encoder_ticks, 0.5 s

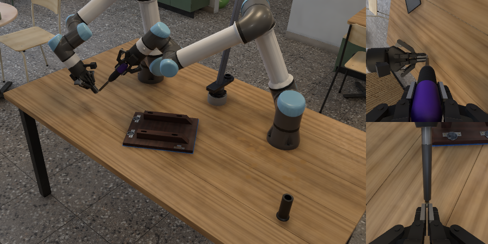R joints -29 9 117 94 73 26, 464 -413 866, -29 50 -82, 87 50 0, 2. L joints 54 27 94 163 87 86, 390 -287 993, 35 -57 -74, -37 64 -67, 31. Camera 1465 943 1866, -63 -50 -59, -64 77 4
1714,2150,3377,3121,2877,2341,2,2664,2353,3113,3898,3037,3023,31

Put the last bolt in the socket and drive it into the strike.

1717,2144,3376,3114,2875,2343,0,2664,2352,3114,3900,3036,3023,21
